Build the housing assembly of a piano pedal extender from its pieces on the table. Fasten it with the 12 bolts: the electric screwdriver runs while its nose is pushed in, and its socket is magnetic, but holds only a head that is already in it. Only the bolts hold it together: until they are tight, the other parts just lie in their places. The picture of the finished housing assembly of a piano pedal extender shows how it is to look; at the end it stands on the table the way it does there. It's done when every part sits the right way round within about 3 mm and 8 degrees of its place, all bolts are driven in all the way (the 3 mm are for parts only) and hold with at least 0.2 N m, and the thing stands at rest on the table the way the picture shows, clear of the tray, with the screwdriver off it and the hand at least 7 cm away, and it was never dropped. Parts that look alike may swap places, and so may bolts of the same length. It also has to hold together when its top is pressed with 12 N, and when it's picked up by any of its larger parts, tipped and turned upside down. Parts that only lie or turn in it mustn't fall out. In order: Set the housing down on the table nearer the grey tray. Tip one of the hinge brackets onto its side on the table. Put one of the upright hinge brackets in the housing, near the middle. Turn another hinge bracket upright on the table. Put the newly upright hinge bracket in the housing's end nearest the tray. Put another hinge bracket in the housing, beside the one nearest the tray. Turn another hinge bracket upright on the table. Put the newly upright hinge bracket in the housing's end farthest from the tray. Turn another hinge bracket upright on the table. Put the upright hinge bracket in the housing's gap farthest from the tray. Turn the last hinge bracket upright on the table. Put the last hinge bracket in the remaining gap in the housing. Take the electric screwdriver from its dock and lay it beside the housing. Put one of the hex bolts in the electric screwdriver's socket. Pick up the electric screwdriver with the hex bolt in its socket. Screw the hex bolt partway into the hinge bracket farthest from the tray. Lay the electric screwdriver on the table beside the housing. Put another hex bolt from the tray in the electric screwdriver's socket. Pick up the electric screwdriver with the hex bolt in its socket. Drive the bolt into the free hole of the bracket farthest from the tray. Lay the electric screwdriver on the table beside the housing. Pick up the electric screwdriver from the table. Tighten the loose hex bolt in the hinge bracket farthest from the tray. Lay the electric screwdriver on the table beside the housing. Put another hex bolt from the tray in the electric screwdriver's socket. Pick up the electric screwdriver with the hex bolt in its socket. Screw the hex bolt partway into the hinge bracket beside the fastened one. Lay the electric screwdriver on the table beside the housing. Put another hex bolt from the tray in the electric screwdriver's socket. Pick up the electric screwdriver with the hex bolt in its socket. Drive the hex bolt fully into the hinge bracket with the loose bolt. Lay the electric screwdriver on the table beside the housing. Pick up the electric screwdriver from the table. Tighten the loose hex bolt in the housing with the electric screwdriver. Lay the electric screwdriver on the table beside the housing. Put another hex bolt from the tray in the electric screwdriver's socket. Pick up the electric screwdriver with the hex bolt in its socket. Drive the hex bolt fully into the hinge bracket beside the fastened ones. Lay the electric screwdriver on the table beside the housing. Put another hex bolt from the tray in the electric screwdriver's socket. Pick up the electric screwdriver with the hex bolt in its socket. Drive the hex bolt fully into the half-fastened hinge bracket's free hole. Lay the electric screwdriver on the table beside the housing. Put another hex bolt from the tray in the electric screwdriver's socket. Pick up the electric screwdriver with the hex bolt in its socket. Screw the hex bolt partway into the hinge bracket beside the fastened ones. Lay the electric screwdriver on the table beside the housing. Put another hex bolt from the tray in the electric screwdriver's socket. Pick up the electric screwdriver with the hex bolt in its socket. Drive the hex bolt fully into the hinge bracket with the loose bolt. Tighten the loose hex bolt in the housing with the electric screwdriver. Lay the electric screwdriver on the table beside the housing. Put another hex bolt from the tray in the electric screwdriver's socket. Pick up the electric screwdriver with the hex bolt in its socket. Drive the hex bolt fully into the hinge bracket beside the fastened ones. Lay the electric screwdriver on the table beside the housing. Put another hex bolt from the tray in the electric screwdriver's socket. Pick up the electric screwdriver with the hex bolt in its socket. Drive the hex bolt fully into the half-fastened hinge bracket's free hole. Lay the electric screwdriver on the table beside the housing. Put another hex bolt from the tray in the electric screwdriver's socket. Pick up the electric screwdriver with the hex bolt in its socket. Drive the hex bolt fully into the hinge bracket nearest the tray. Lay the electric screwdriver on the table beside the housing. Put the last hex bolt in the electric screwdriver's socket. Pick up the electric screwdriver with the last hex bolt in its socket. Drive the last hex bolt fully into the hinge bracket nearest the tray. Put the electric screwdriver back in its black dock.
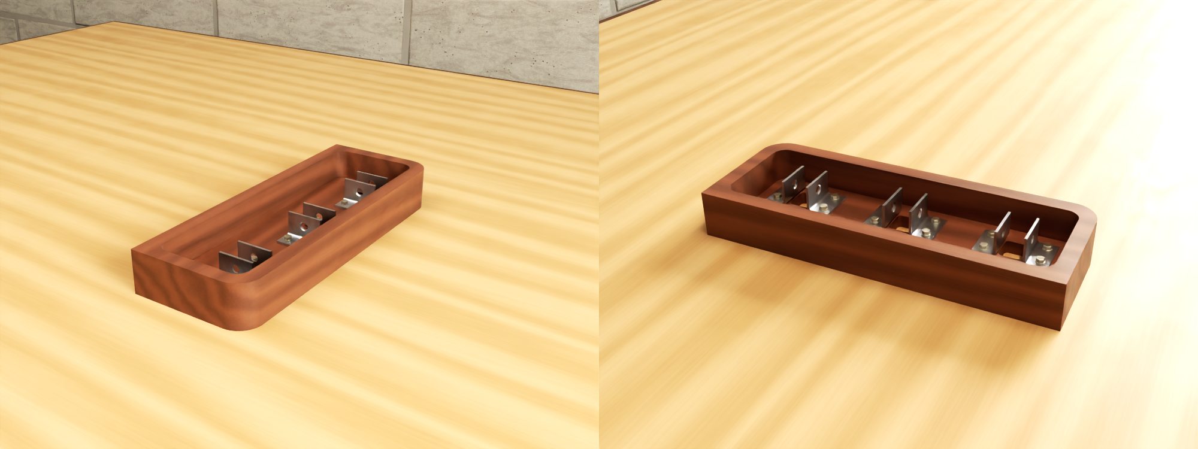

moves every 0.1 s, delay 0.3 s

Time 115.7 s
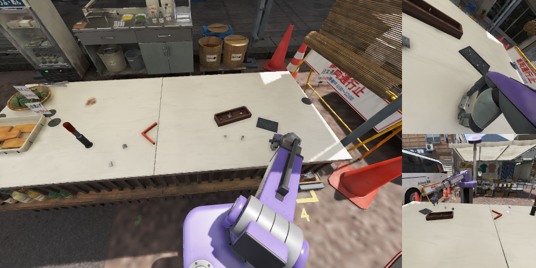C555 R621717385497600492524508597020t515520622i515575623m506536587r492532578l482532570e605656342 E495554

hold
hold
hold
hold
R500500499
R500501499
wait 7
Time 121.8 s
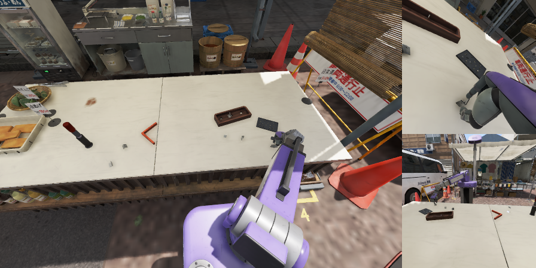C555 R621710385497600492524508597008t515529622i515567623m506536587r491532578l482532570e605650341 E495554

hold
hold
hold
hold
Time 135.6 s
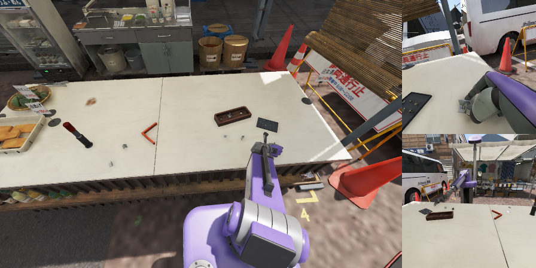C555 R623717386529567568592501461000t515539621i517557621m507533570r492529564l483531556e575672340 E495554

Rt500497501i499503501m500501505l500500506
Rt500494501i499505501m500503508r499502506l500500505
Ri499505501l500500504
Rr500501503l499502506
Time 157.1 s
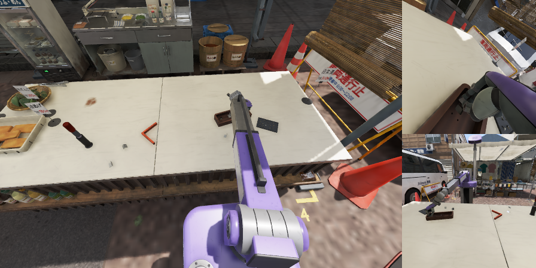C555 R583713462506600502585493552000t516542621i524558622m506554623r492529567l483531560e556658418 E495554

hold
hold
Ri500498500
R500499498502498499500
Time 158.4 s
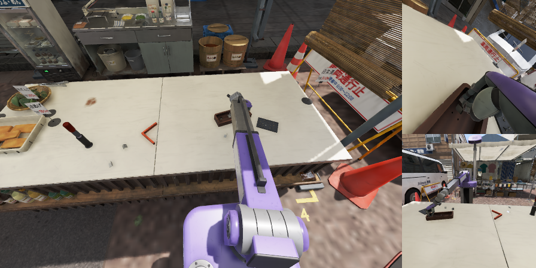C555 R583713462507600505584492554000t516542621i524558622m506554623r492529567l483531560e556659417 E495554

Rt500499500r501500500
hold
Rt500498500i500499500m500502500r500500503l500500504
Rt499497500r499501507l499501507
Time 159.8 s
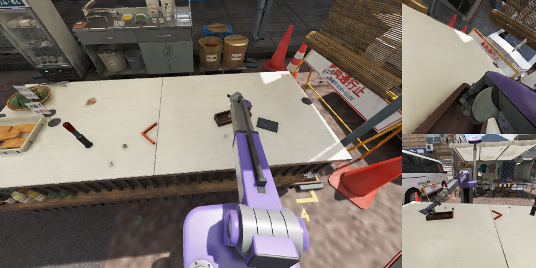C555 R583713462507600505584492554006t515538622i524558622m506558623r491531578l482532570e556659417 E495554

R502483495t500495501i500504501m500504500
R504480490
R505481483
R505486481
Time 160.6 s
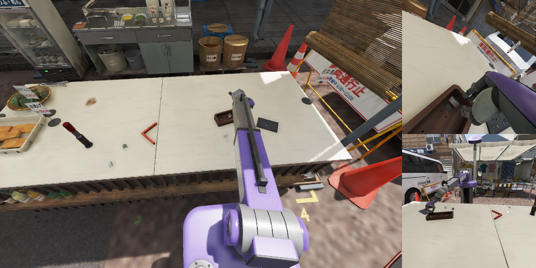C555 R584704457507600505584492554014t515533623i524562623m506562623r491531578l482532570e557651411 E495554

hold
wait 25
R500496499
R500491499
R501491499
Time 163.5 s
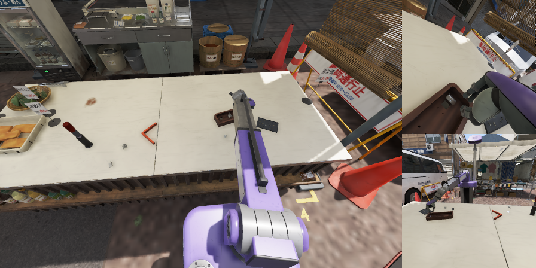C555 R585704455507600505584492554015t515533623i524562623m506562623r491531578l482532570e558650410 E495554

R501494499
hold
hold
hold
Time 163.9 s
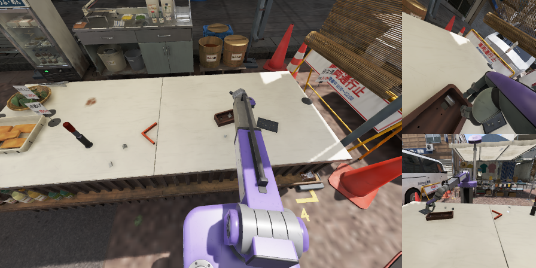C555 R585701455507600505584492554015t515533623i524562623m506562623r491531578l482532570e558649410 E495554

hold
B501502500
B504510500
B508524500
B513539500
R497499500500500499500 B517549499
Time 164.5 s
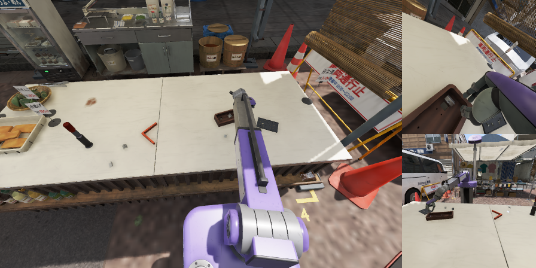C555 R584701455506600505584492554015t515533623i524562623m506562623r491531578l482532570e557648410 E495554

R498499500 B519553499
B519551500
B516546500
B512534500
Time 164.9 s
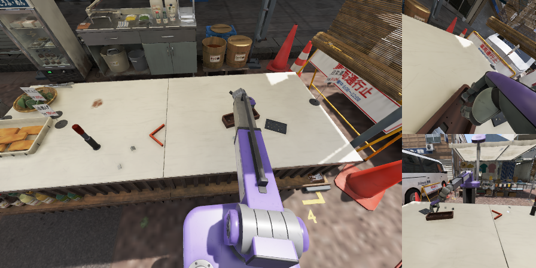C554 R582703457507600505583492555015t515533623i524562623m506562623r491531578l482532570e558651410 E495554

B506519500
hold
hold
hold
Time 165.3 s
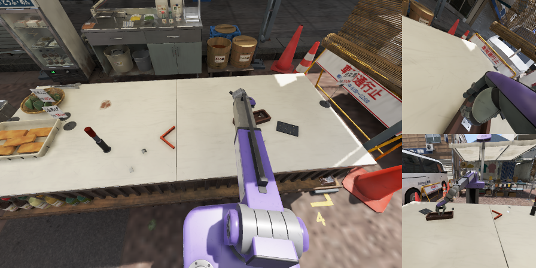C554 R582703455507600505584491553015t515533623i524562623m506562623r491531578l482532570e555650410 E495554

hold
hold
hold
hold
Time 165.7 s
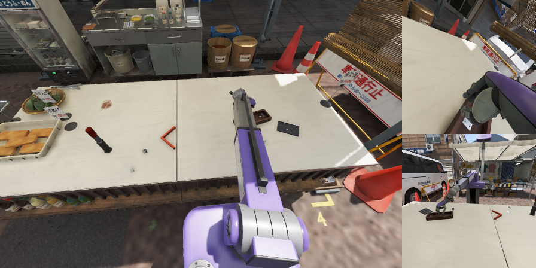C554 R582703455507600505584492553015t515533623i524562623m506562623r491531578l482532570e554651410 E495554

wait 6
R498499498
R490497493500497500500
R480496487500494500500
R468496480500490500500
R459498475500488501500
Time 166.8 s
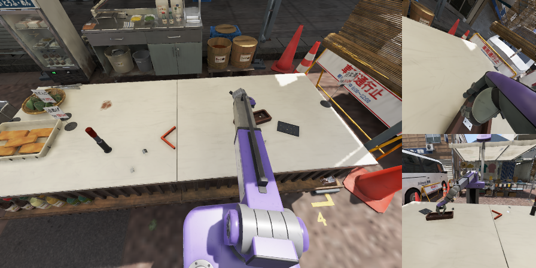C554 R582704455507600505584492553015t515533623i524562623m506562623r491531578l482532570e554651410 E495554

R453499473500485501500
R452501472499482501500
R450501472499480501500
R451500472499479501500
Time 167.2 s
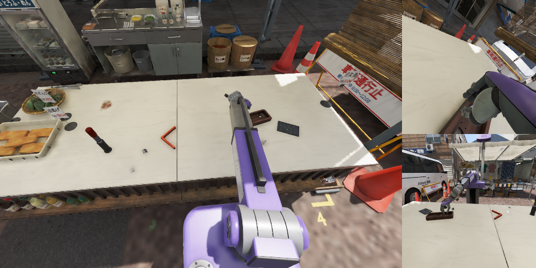C554 R571703449506600505578492562015t515533623i524562623m506562623r491531578l482532570e547650401 E495554

R451498471500478501500
R452498471500476501500
R452498471499475501500
R450499471499474501500
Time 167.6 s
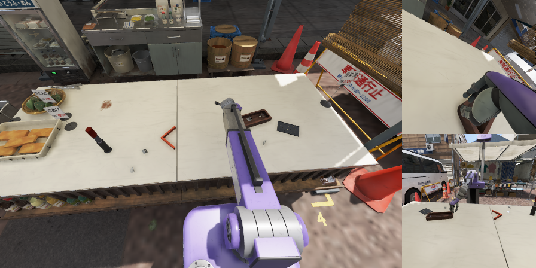C554 R552703439505600506561493579015t515533623i524562623m506562623r491531578l482532570e536649387 E495554

R448499471499473501500
R447500471499473501500
R448500471499472501500
R449501471499471501500
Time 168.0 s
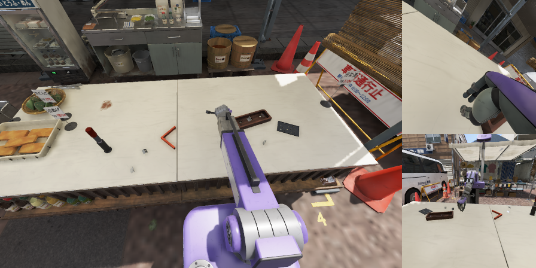C554 R533703429502600506533493594015t515533623i524562623m506562623r491531578l482532570e529648373 E495554

R449501471499470501500
R447500472498470501500
R447499472498470501500
R449499472498470501500
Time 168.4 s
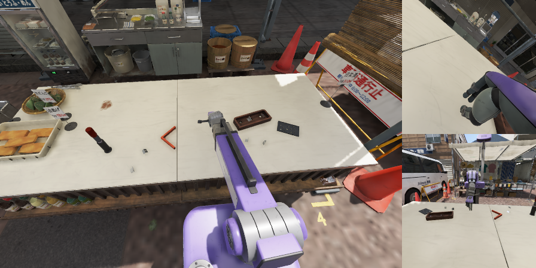C554 R513703418500600506497494600015t515533623i524562623m506562623r491531578l482532570e522648363 E495554

R449499473499469501500
R448499474499469501500
R447499474499469501500
R448500473498469501500
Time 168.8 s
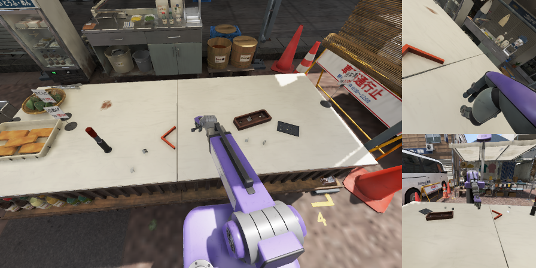C554 R493703407498600504460496591015t515533623i524562623m506562623r491531578l482532570e514647358 E495554

R449501472498469500500
R449501471498470500500
R450500471499471500500
R450499472499471501500
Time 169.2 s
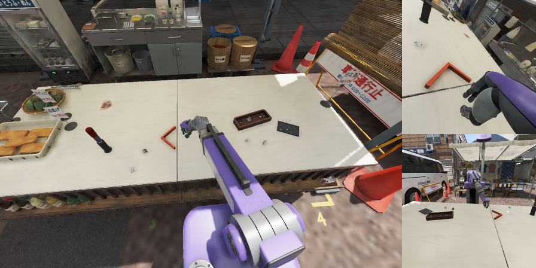C554 R474703398498600502427497568015t515533623i524562623m506562623r491531578l482532570e505647357 E495554

R449498473499471501500
R448498473499472500500
R448499472499473500500
R451500471499475500500
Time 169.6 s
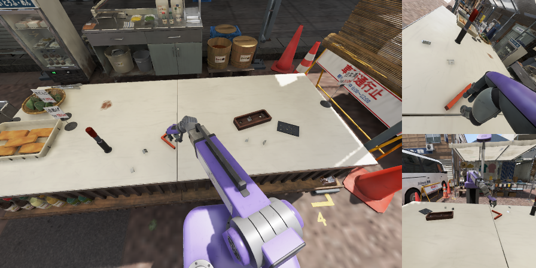C554 R454703387498600501407498536015t515533623i524562623m506562623r491531578l482532570e493647357 E495554

R451502472499475500500
R450502473499477500500
R449503473499478500500
R447503471499479500500
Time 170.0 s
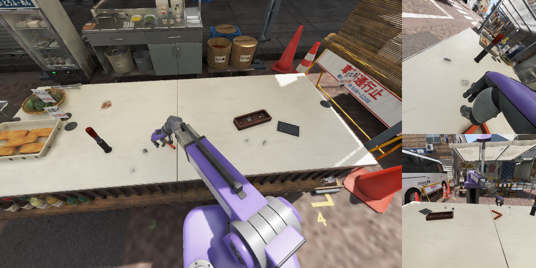C554 R435703376499600500400499502015t515533623i524562623m506562623r491531578l482532570e476647359 E495554

R449505472500481501500
R450507474500482501500
R457508477500485501500
R463508481500488500500
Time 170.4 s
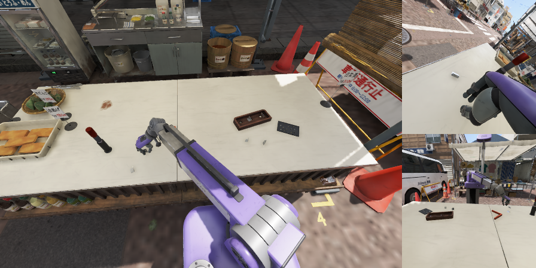C554 R416705366500600499404500473015t515533623i524562623m506562623r491531578l482532570e457649358 E495554

R474510486499492500500
R483511491499495500500
R493508496
hold
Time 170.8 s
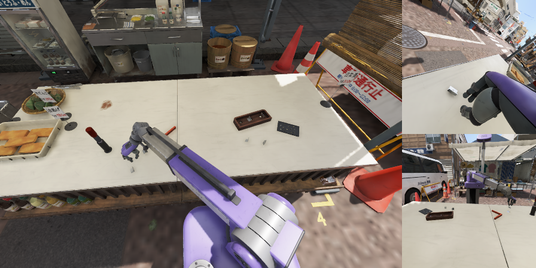C554 R399708357500600499411500454015t515533623i524562623m506562623r491531578l482532570e439652356 E495554

hold
hold
hold
hold
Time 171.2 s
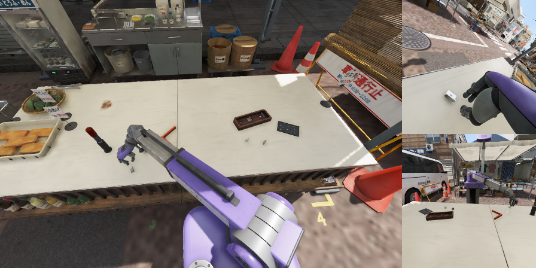C554 R394711355500600499414500450015t515533623i524562623m506562623r491531578l482532570e434655356 E495554

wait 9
R499499494
R498499487501499501500
R497500481
R497500480
R497500480
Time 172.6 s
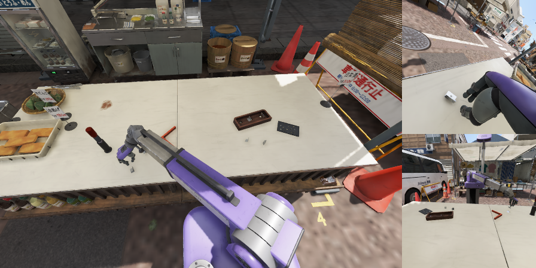C554 R394711354500600499414499450015t515533623i524562623m506562623r491531578l482532570e434655356 E495554

R496500481500499500500
R498504486
R499511493
R501514498
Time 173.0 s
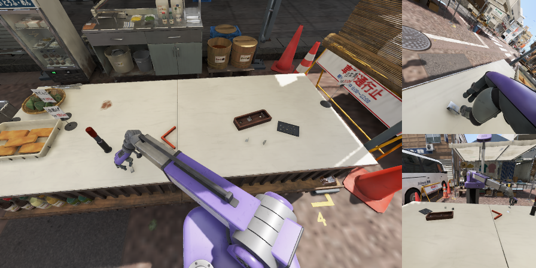C554 R392712346500600499414499449015t515533623i524562623m506562623r491531578l482532570e433655349 E495554

R501514500
R503508501
R505503503
R508499504
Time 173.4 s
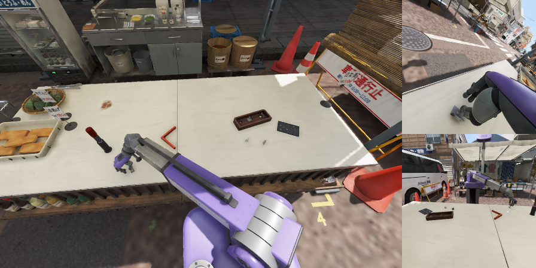C554 R391716344500600499414499448015t515533623i524562623m506562623r491531578l482532570e432658346 E495554

R509499505
R509499505
R508501504
R507502503
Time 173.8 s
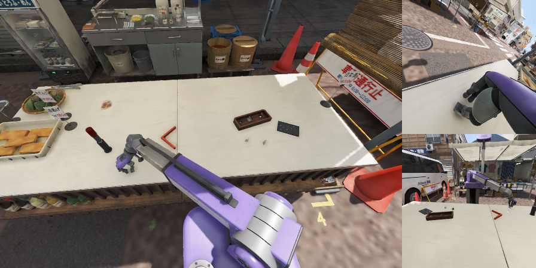C554 R393718345500600499414499448015t515533623i524562623m506562623r491531578l482532570e434660347 E495554

R506502503
R505502503
R505502502
R505500502
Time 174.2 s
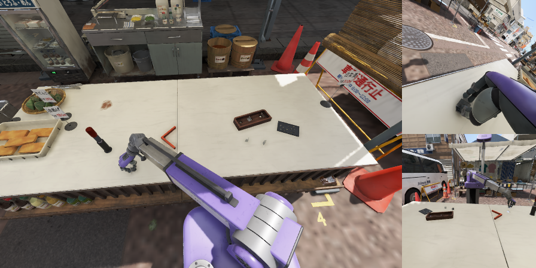C554 R396718346500600499414499448015t515533623i524562623m506562623r491531578l482532570e436661348 E495554

R504497502t500504500i500498500m500498500
R503496501t500505499
Rt501509497i499496499m500496498r500500498l500500498
Rt501512495i499494498m500494497r500499496l501499496
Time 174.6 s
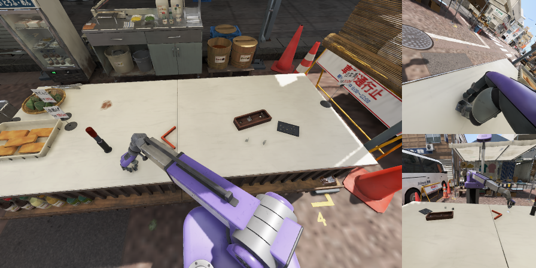C554 R397719347500600499414499448015t515533623i524562623m506562623r491531578l482532570e438661349 E495554

Rt501511496i499494499m500494498r500499496
Rr500499496l502499496
Rr500499496l501499496
Rt501506498i499496499m499497499r500499496
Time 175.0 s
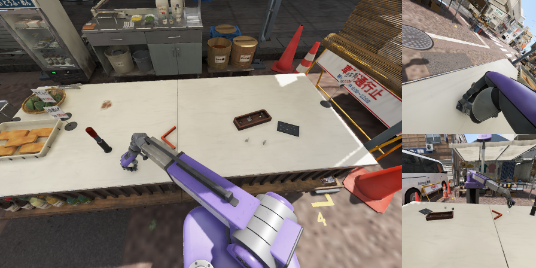C554 R398718348500600499414499448000t516543619i523557621m506557621r492531576l483532568e438661349 E495554

Rt501507498m499496499r500499496l501499496
Rr500499496l501500496
Ri500496499r500499496
Ri500495499m500496498r500499496l500500497
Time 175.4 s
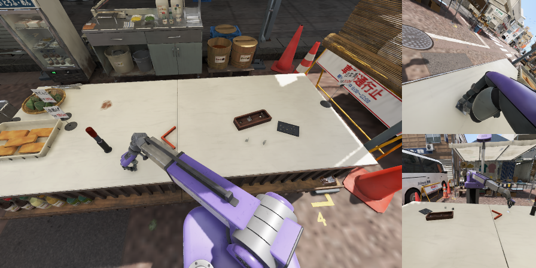C554 R398718348500600499414499448000t516543620i523557622m506556622r492529572l483531563e438661349 E495554

Rt501508497m500495498r500500496l500500498
Rr500500496
Rl500501499
Rr500500497
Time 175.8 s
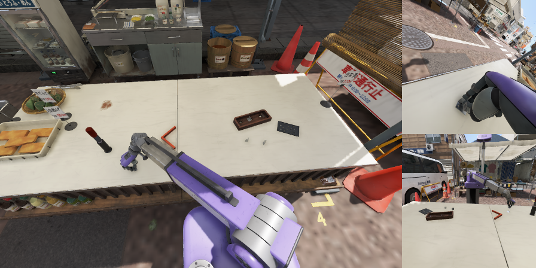C554 R398718348500600499414499448000t516543620i523556622m506556622r492528567l484530559e438661349 E495554

hold
R501498500t500507498i499496499m500496499
R501495500t500505498i499497499m500497499
R500491500
R500487499t500505498i500498499r500501499
R500484499t500504498l500500502
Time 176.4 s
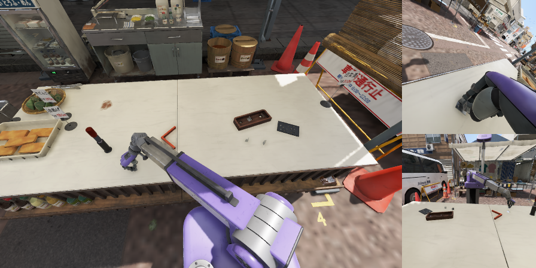C554 R398718348500600499414499448000t516543621i523556622m506556623r492528564l483531557e438661349 E495554

R501482500m500498499
R502485500r500501500
Rl501500502
Rt500504499i499499500r500500501l501500502
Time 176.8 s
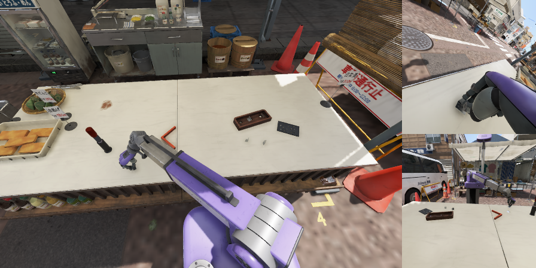C554 R398713348500600499414499448000t516543621i524556622m506556623r492529564l483531557e438657349 E495554

Rl501500502
hold
Ri500498500l500500502
hold
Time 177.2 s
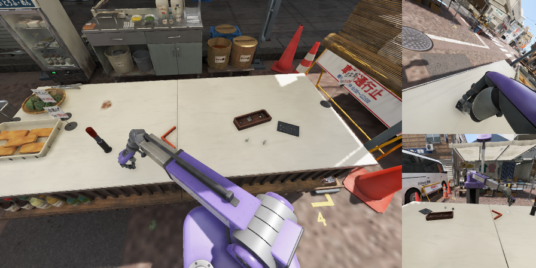C554 R398711348500600499414499448000t516542621i523556622m507556623r492529566l483531559e438654349 E495554

Rm499497499r499500500
hold
hold
hold
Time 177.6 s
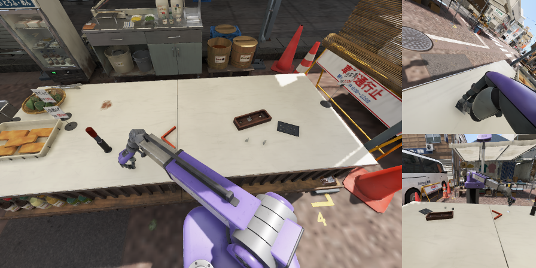C554 R398711348500600499414499448000t516543621i523557622m507556623r492529566l483531560e438654349 E495554

Rt501505498
hold
R501498501
R506493506500502500500
R512487513500505501500
R523484519500509501500
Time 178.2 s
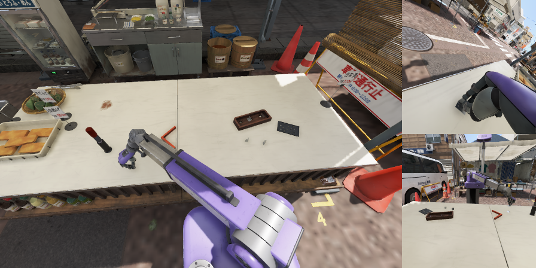C554 R398711348500600499414499448000t516543621i524557622m506556623r492529567l483531560e438654349 E495554

R533485522500511500500
R544488525500514500500
R551491528500516500500
R554493529500518500500
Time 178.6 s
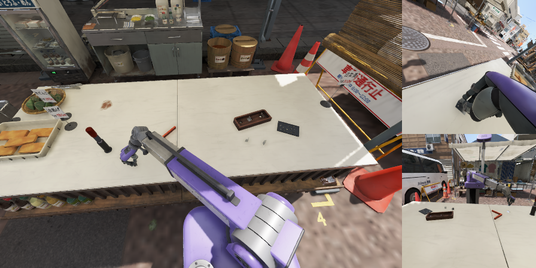C554 R402707352499600499412499453000t516543621i524557622m506556623r492529567l483531560e443651351 E495554

R552495529500519500500
R552494528501520500500
R553494528501522500500
R553494528501523500500
